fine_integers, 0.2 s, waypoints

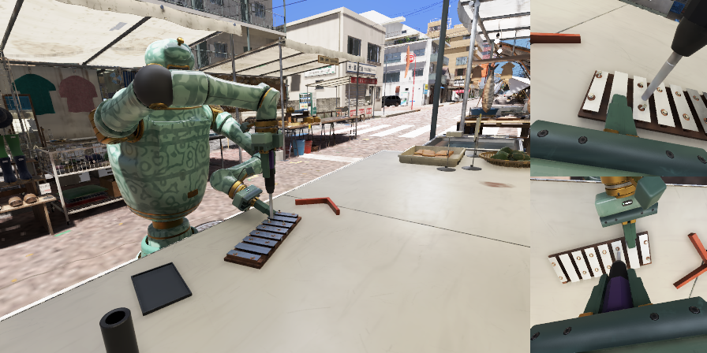R 530 -74 182, 0 0 -100, 1 100 0, 29. L 511 -34 33, 88 0 -47, 0 -100 1, 0. Base. Camera 874 -787 374, -43 87 -25, 90 44 -5
53005,-7418,18151,95,31384,77,2868,51083,-3407,3264,26876,109,16175,0,0,0,0

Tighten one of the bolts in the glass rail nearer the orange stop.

53093,-7423,18119,95,31399,77,1845,51066,-3300,2055,27197,74,15703,0,-2,3,4
